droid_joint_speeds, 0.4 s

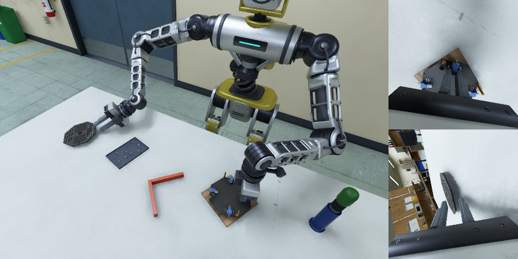R joints 14 71 -55 101 -13 -63 25, 432 -515 34, 65 -60 -47, -34 32 -88, 27. L joints 37 27 -45 94 -136 103 149, 446 161 36, 1 0 -100, 96 29 1, 11. Torso joints 410. Base. Camera 842 157 658, -66 -32 -68, -47 88 4

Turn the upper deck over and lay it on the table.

[0.06, -0.06, 0.02, -0.18, 0.03, 0.14, -0.06, 0.75, 0.00, 0.00, 0.00, 0.00, 0.00, 0.00, 0.00, 1.00, 0.000, 0.000, 0.000, 0.000]
